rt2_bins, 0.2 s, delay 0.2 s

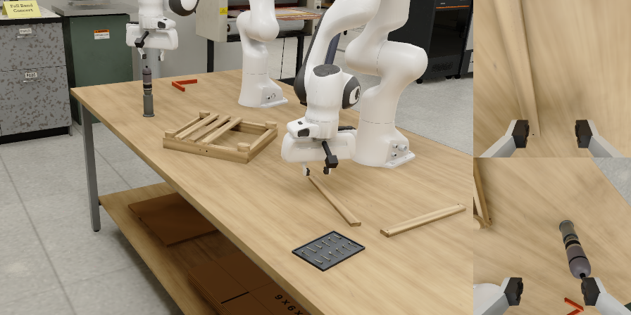R 540 -340 250, 0 0 -100, 64 -77 0, 58. L 414 496 85, 0 -1 -100, 94 -33 0, 46. Camera 1286 1488 658, -49 -79 -38, -86 52 3

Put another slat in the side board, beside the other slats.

0 128 128 128 128 128 128 71 125 155 126 129 128 130 110
